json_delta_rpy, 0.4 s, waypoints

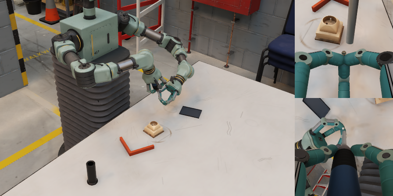R 493 -9 226, -4 46 -89, -85 -49 -22, 24, tips 0 -19 145, 17 11 145, -17 11 145. L 492 58 90, -1 -88 -47, -81 -27 52, 0, tips 0 8 133, 6 -4 133, -7 -3 132. Base. Camera 1404 -1256 1204, -51 65 -56, 78 62 2

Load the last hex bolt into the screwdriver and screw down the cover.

{"right": {"position": {"x": -0.3, "y": 1.7, "z": -1.7}, "rotation": {"roll": 0.0, "pitch": -0.1, "yaw": 0.1}, "grip": 0.06, "thumb": {"thumb_x": -1.0, "thumb_y": 16.0, "thumb_z": -8.6}, "index": {"index_x": -25.9, "index_y": -12.0, "index_z": -16.0}, "middle": {"middle_x": 28.1, "middle_y": -15.8, "middle_z": -19.0}}, "left": {"position": {"x": -0.1, "y": -0.6, "z": -0.3}, "rotation": {"roll": 0.1, "pitch": -5.2, "yaw": -2.8}, "thumb": {"thumb_x": 0.0, "thumb_y": -3.7, "thumb_z": -2.3}, "index": {"index_x": -4.0, "index_y": 5.8, "index_z": -4.1}, "middle": {"middle_x": 4.9, "middle_y": 1.8, "middle_z": -2.9}}, "base": {"forward": 0.2, "left": -0.2, "turn_left": 0.0}}
